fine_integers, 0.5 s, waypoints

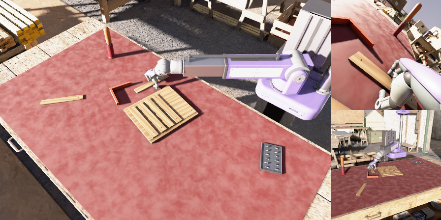R 455 -623 -2, 1 4 -100, -23 -97 -4, 24, tips 16 18 106, 16 78 105, 6 36 87, -9 31 78, -18 32 70. Base. Camera 1235 149 1092, -48 -41 -77, -65 76 0
45469,-62304,-209,-30832,3672,-47,2441,1648,1788,10621,1630,7818,10470,605,3640,8656,-851,3147,7807,-1815,3223,7050,0,0,0

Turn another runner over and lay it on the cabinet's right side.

45481,-62324,-440,-30809,3807,-42,2130,1648,1988,10621,1624,7609,10510,578,3668,8616,-856,3135,7760,-1796,3256,7089,0,27,0
